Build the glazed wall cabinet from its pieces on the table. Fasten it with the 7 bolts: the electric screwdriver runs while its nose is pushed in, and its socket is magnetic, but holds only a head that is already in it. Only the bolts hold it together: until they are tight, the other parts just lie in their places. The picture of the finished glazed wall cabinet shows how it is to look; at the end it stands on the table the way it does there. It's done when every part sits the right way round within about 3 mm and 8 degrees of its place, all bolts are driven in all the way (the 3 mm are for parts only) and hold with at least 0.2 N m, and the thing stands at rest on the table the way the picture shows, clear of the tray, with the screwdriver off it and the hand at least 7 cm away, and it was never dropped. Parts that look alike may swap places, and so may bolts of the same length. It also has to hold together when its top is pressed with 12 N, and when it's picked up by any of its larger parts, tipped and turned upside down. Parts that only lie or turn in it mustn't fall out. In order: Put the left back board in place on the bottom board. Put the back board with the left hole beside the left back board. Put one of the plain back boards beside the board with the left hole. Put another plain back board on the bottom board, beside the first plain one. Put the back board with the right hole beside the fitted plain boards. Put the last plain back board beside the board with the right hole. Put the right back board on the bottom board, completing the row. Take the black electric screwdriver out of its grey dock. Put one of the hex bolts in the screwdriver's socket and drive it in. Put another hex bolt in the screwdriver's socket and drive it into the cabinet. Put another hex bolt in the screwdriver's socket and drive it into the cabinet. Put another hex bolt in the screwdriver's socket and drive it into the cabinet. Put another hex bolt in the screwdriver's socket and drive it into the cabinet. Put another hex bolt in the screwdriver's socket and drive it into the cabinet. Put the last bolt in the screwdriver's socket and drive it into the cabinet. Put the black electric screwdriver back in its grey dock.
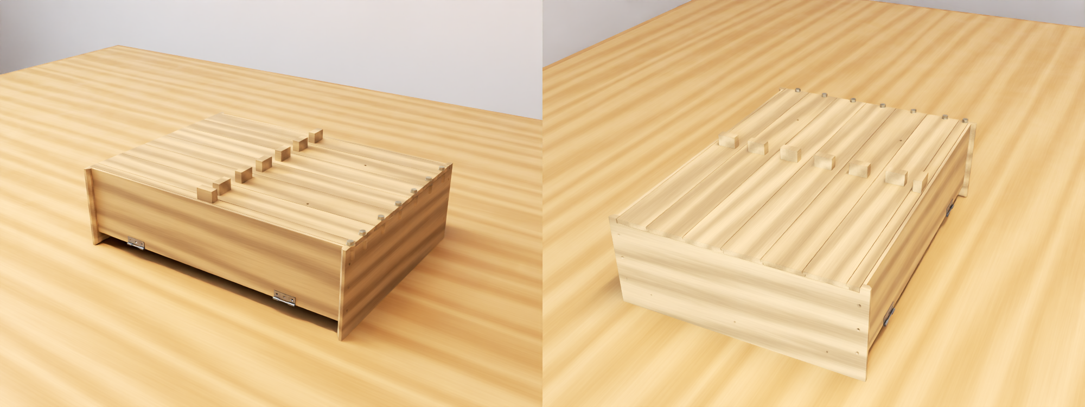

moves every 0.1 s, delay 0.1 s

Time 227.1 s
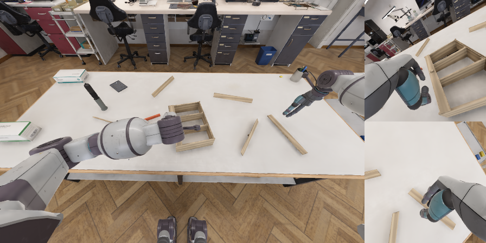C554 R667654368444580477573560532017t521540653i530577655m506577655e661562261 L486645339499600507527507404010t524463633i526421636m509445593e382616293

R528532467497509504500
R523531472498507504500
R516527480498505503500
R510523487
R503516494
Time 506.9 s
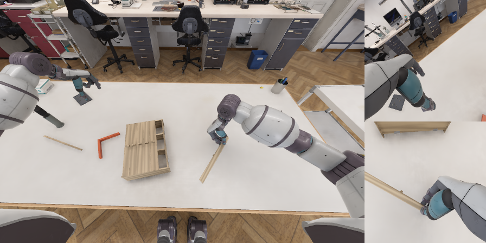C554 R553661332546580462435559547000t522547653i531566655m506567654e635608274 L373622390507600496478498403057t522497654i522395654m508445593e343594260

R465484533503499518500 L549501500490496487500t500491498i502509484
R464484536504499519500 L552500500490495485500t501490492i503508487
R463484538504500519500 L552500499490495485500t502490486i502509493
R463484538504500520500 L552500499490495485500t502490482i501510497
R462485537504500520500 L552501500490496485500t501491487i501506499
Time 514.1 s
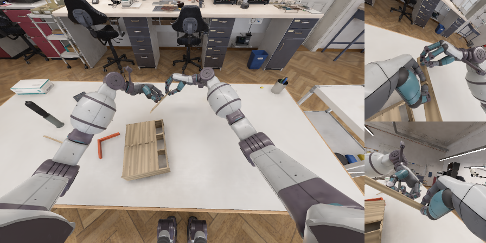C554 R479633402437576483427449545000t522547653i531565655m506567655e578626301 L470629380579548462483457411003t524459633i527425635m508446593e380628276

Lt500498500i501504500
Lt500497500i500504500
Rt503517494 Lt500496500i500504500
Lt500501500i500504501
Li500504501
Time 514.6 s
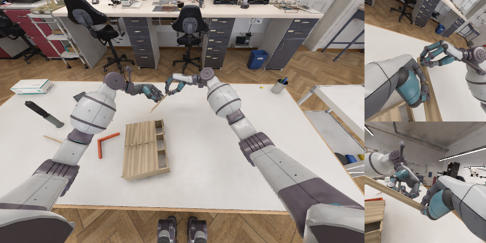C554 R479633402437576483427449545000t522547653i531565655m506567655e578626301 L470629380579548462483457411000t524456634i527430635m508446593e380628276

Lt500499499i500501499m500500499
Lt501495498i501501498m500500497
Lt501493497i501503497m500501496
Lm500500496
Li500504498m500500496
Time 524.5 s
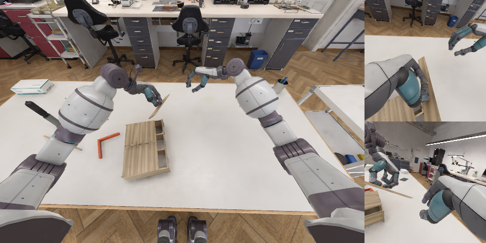C554 R520621397453588496435468569022t521537653i530579655m506578655e613618289 L470625365554578467501461408000t524455633i527432635m509444579e370618278

R554501488497515489500 L502503474504500520500
R554498488497515488500 L501506472505499519500i501505496
R552498488497514488500 L501510469507499518500
R551500487497514488500 L500514466509498517500
R551502487497515488500 L500519465511496516500
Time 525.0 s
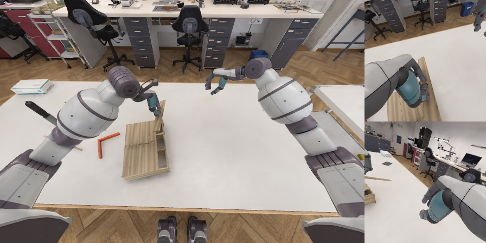C554 R547622391470595501450484585022t521537653i530579655m506578655e631611276 L469629351527594478514474404000t524455633i527431634m509444579e367615279

R552500487498515488500 L500525464512495515500
R553501488497515488500 L500530464513495514500t500497500
R553501489497515488500 L501534465513496513500
R550500490497514488500 L501536469511496512500e502515481
R544500491498512489500 L502536474509497510500t501496499i501505497
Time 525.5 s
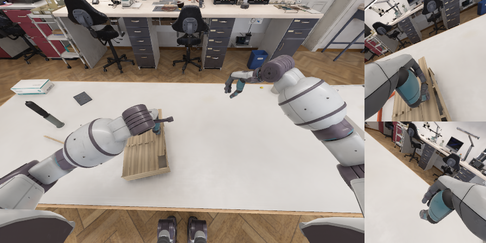C554 R574622385490599502472495596022t521537653i530579655m506578655e644602265 L468644335506600501525500403000t524456633i528432634m509444579e367621269

R536501493498510491500 L501532482506497507500
R526501495498507494500 L501526490504499504500
R516501497499504496500 L499520497
L499513499500500501500
L499508500t501495498
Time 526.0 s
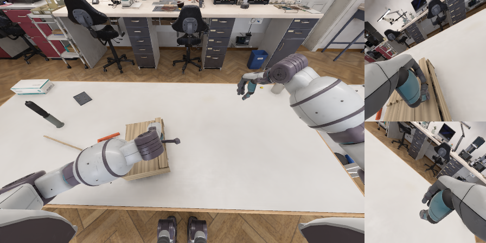C554 R586622382500600500483500598022t521537653i530579655m506578655e649598261 L467656330499600508527508404000t524456634i528432634m509444579e367625263

hold
hold
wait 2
Li501505498
hold
hold
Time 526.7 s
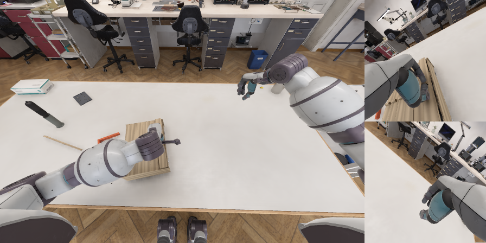C554 R586622382500600500483500598022t521537653i530579655m506578655e648598261 L467657330499600508528508404000t524455633i528432634m509444579e368625263

hold
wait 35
Li500504498
hold
Li501504498
hold
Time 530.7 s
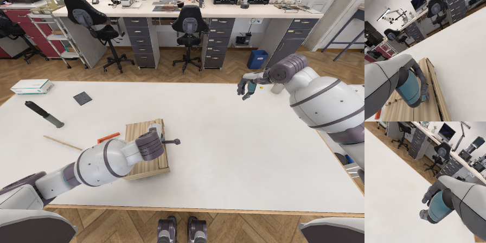C554 R586622382500600500482500598022t521537653i530579655m506578655e648598261 L467657330499600508528508404000t524455634i528432634m509444579e368625263

hold
hold
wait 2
L500501500501500500500
L499504500502500500500t501494497
L499506499503500501500e497498497
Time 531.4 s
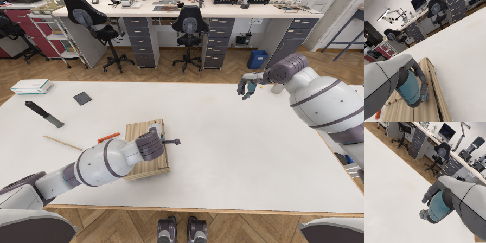C554 R586622382500600500482500598022t521537653i530579655m506578655e648598261 L467657330499600508528508404000t524455633i528432634m509444579e367625262

L499507499503500501500
L499506500
L499507500501500500500
hold
hold
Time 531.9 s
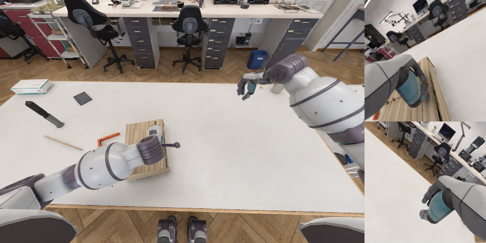C554 R586623382500600500482500598022t521537653i530579655m506578655e648598261 L467660330498599512527512405000t524455633i528432635m509444579e366625261

hold
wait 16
Lt502495498
hold
hold
hold
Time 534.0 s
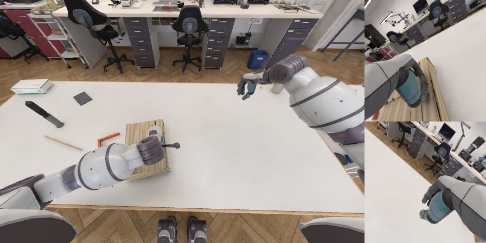C554 R586623382500600500482500598022t521537653i530579655m506578655e648598261 L467660330498599512527512405000t525455633i528432634m509444579e366625261

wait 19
L500501500
L498501500500499500500
L497501499i500504499
L496500499501499500500
Lt501494497
hold
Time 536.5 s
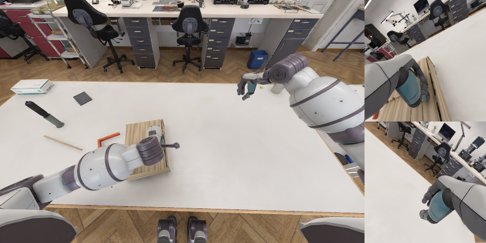C554 R586623382500600500482500598022t521537653i530579655m506578655e648598261 L466661330498599513529513405000t525455633i527432635m509444579e366625260

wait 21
Li501504498
hold
hold
hold
hold
hold
hold
hold
hold
hold
hold
hold
hold
hold
hold
hold
hold
L499500499
hold
hold
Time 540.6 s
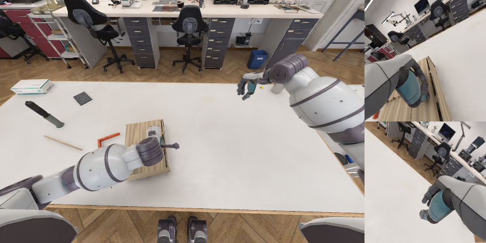C554 R586623382500600500482500598022t521537653i530579655m506578655e648598261 L465661330498599513529513405000t524455633i528432635m509444579e365625259

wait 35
Lt502495498
Lt501497499i500502499
Lt499500500i500501500
Lt500501500i500499500
hold
Lt500502500i500497500m500500501
Lt500502500i500496500m500501502
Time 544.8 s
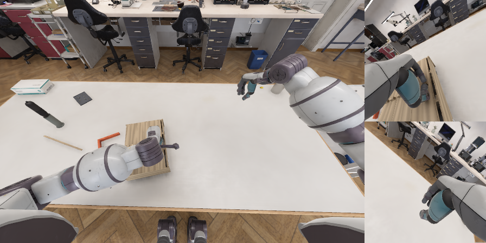C554 R586623382500600500482500598022t521537653i530579655m506578655e648598261 L465661330498599513529513405000t524456634i528431635m509444579e365625259

Li499496500m500501507
Li499497500m500500507
L500499500t500502499i499497500m500500508
L500497500t500505500i499494500m500500507
L501491500t500505500m500501505
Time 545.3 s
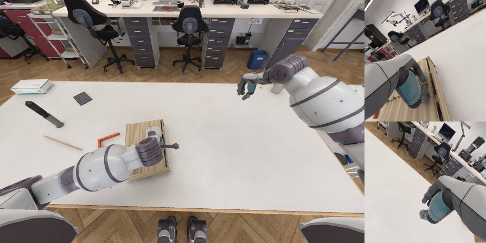C554 R586623382500600500482500598022t521537653i530579655m506578655e648598261 L465660330498599513529513405003t524459633i527425635m509445588e365625259

L501484500m500500503
L501477500m500500502e501497511
L500472500i500499500
L500473501
L500478501
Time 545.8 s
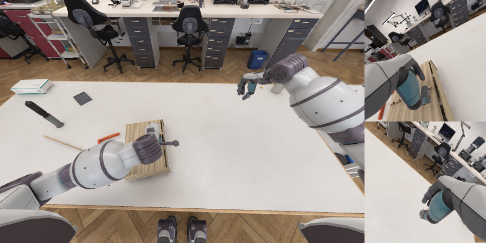C554 R586622382500600500482500598022t521537653i530579655m506578655e648598261 L465650330498599513529513405010t524463633i526420635m509446593e366623264

L500487500
L500494500
hold
hold
hold
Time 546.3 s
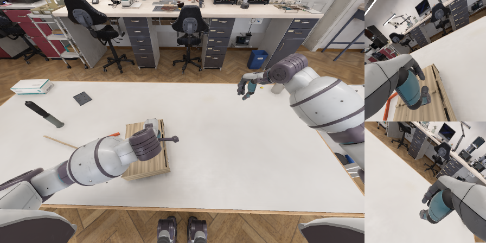C554 R586622382500600500482500598022t521537653i530579655m506578655e648598261 L465645330498599513529513405010t524463633i526420635m509446593e367623265

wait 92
B499501500
B496506500
B490514500
B483522500
B478529500
B475533500
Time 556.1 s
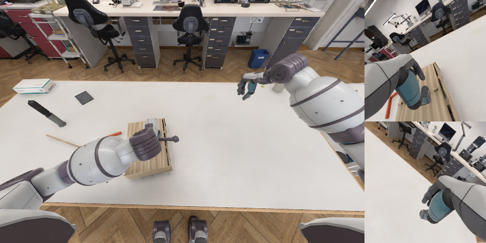C554 R586623382500600500482500598022t521537653i530579655m506578655e646598259 L465645330498599512529513405010t524463633i526420635m509446593e364623263

B475533500
B476531500
L502500501 B480526501
B486519500
B493510500
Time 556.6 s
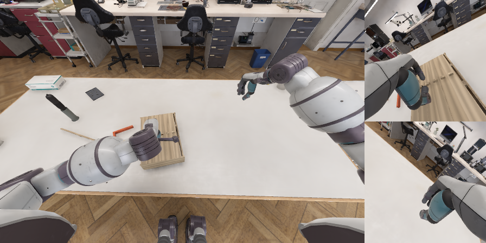C554 R586622382500600500482500598022t521537653i530579655m506578655e648598261 L466645330498599513529513405010t524463633i526420635m509446593e366623265

B498505500
B500506500
B501512500
B500519500
B500526501
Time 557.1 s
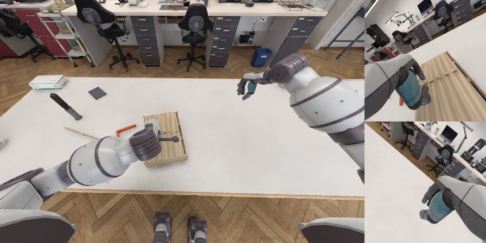C554 R586623382499600500483500598022t521537653i530579655m506578655e646598261 L465645330497599513529513405010t524463633i526420635m509446593e364623265

B499531500
B500535500
B500537500
B500538500
B500538500
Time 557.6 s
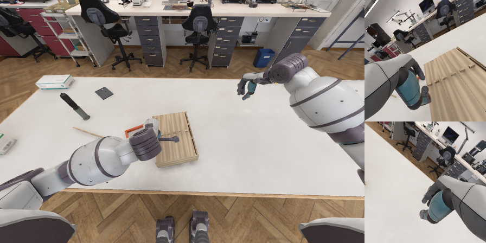C554 R586622382500600500482500598022t521537653i530579655m506578655e646598261 L465645330498599513529513405010t524463633i526420635m509446593e365623265

B500536500
B500534500
B500530500
B500526500
B500520500
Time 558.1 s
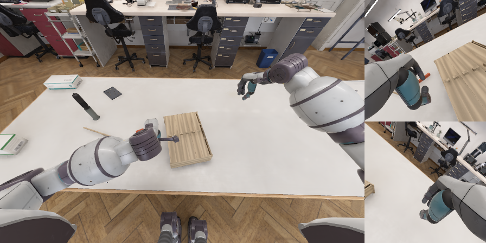C554 R586622382500600500482500598022t521537653i530579655m506578655e648598261 L466645330498599513529513405010t524463633i526420635m509446593e366623265

B500514500
hold
B500504500
B500508500
B499517500
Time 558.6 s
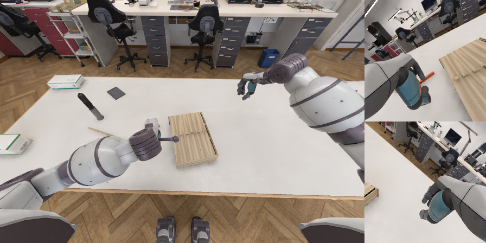C554 R586622382500600500483500598022t521537653i530579655m506578655e647598261 L465645330498599513529513405010t524463633i526420635m509446593e366623265

B498525500
B498531500
B498534500
B498535500
B498534500
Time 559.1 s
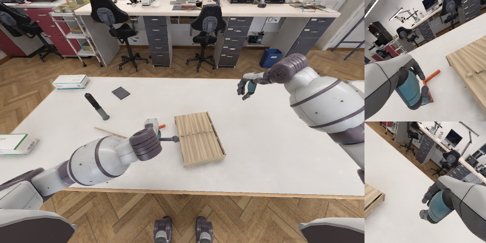C554 R586622382500600500482500598022t521537653i530579655m506578655e647598261 L466645330498599513529513405010t524463633i526420635m509446593e366623265

B498531500
B498525500
B498518500
B499510500
hold
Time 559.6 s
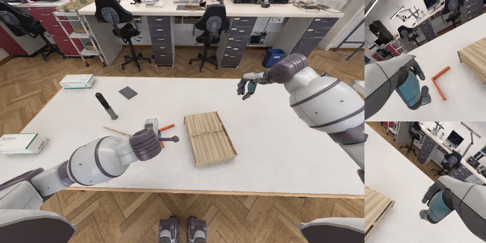C554 R586622382500600500482500598022t521537653i530579655m506578655e649598261 L466645330498599513529513405010t524463633i526420635m509446593e367623265

hold
hold
hold
hold
hold
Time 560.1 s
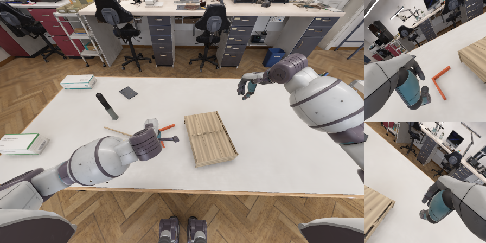C554 R586622382500600500482500598022t521537653i530579655m506578655e648598261 L465645330498599513529513405010t524463633i526420635m509446593e367623265

hold
hold
hold
hold
hold
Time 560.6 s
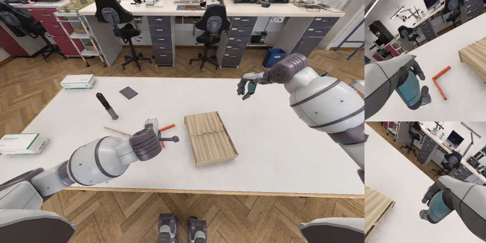C554 R586622382500600500482500598022t521537653i530579655m506578655e648598261 L465645330498599513529513405010t524463633i526420635m509446593e367623265

hold
hold
Rt500494502i500509502m500495496
Rt499478503i497525503m501481480
Rt500466502i494541500m501478460
Rt500458497i493539496m502484450
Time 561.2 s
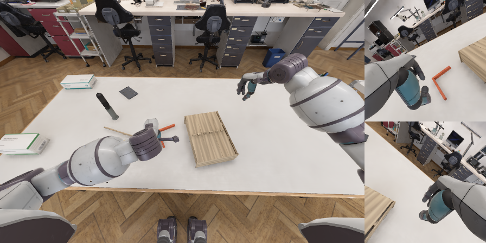C554 R586622382500600500482500598037t521524656i528596658m507564641e648598261 L466645330498599513529513405010t524463633i526420635m509446593e367623265

Rt501470496i495525495m501494465
Rt500482496
Rt500494498m500499493
Rm500501495
hold
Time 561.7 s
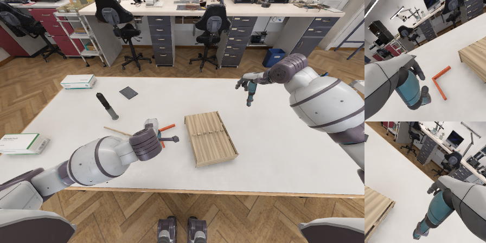C554 R586622382500600500482500598084t521487652i522629653m508553596e648598261 L466645330498599513529513405010t524463633i526420635m509446593e367623265

hold
Rm500500499 Le505509492
Le510517484
Le514522479
Le515522479
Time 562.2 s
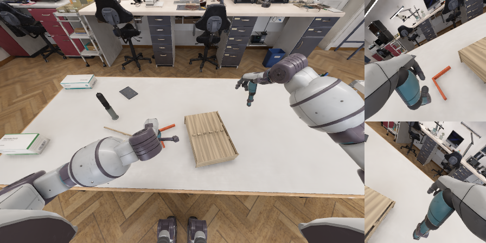C554 R586622382500600500482500598085t521487652i522629653m508554593e648598261 L466645330498599512529512405010t524463633i526420635m509446593e370628260

Le517523479
Le516520481
hold
hold
hold
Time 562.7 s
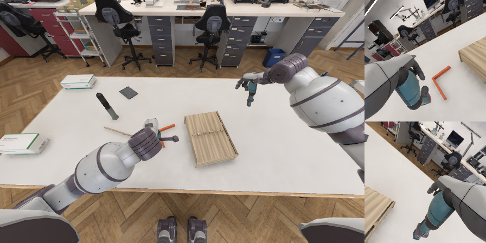C554 R586622382500600500482500598085t521487652i522629653m508554593e648598261 L465645330498599513529513405010t524463633i526420635m509446593e375636253

hold
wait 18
L499499502t500501500i500499500
L497496507499501500500
L494492515499503500500
L490489524498504501500
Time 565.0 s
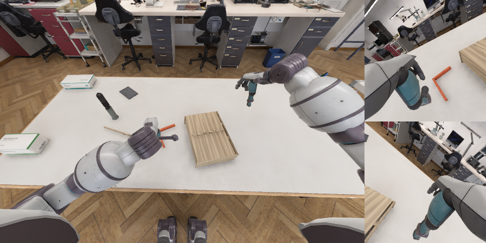C554 R586622382500600500482500598085t521487652i522629653m508554593e648598261 L464644333498599512527512404011t524464633i526419635m509446593e375634255

L486486533498506501500
L484481541497508501500
L480479546496509501500
L476479547495510501500
L473481546495511501500e482472521
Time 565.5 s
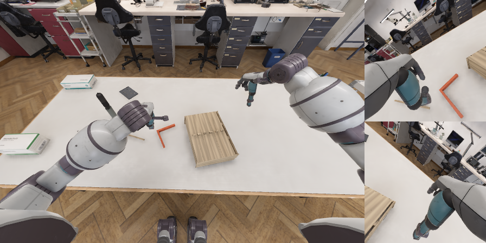C554 R586622382500600500483500598085t521487652i522629653m508554593e648598261 L456635352496600506514506401011t524464633i526419635m509446593e370626266

L470482544495512502500
L466486542495513502500
L464492538495514501500
L461500533495514501500
L458509526496513500500
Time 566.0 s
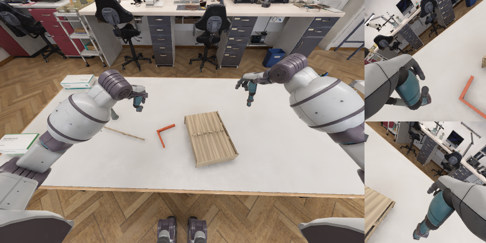C554 R586622382500600500482500598085t521487652i522629653m508554593e648598261 L439630372493600497491497400011t524464633i526419635m509446593e361612273

L457518517498511499500
L458527506500509498500
L460533496501507497500
L463538486502506497500
L466540480502505497500e474484455
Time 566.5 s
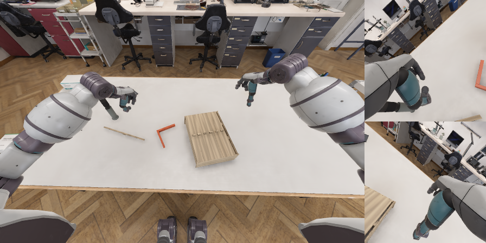C554 R586622382500600500482500598085t521487652i522629653m508554593e648598261 L420643375495600497476496403011t524464633i526419635m509446593e349605259

L470543475502504498500
L472543474502503498500
L475545471501503498500
L477542472501503498500
L481540474501503498500
